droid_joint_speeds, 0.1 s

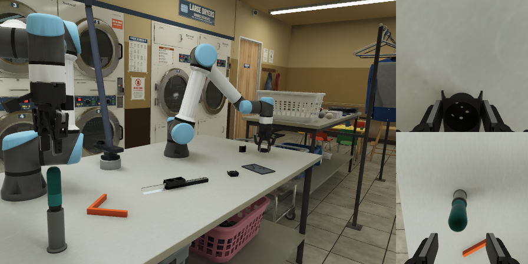R joints -31 -9 109 100 90 60, 491 -520 1032, 0 0 -100, -100 1 0, 56. L joints -52 15 118 134 90 77, 472 729 824, 1 1 -100, -78 -63 -1, 45. Camera 1199 -854 1196, -60 78 -17, 79 62 4

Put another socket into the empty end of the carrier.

[0.00, 0.00, 0.00, 0.00, 0.00, 0.00, 0.35, 0.19, -0.30, 0.17, -0.11, -0.01, -0.04, 0.57]
